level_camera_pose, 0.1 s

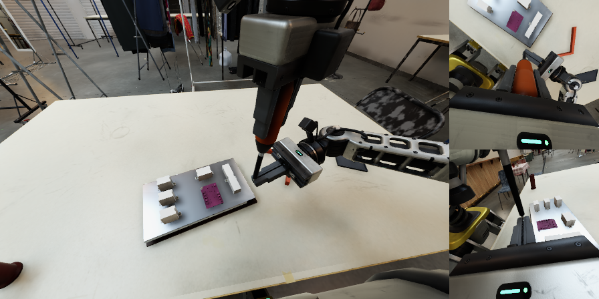R 77 295 189, -90 21 -39, -40 0 92, 2. L 68 133 183, -1 100 1, 75 0 66, 34. Base. Head -8 46. Camera 444, 0 72 69, 100 0 0
R519574297410521461460500592002 L517533296499600501575500566034 B500500500 E500500

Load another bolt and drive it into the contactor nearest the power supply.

R519574297410521461460500592000 L517533296500600501590500543000
